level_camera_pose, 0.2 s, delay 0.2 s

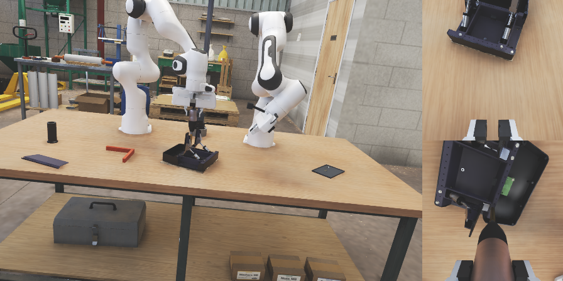R -49 317 1398, 0 100 -2, -100 0 2, 36. L 223 350 1327, -64 77 2, 4 0 100, 11. Camera 527, 3 30 95, 99 -10 0
R488579600500600498400500502036 L556587582436577502504500600011

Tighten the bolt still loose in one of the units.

R488579600500600498400500502027
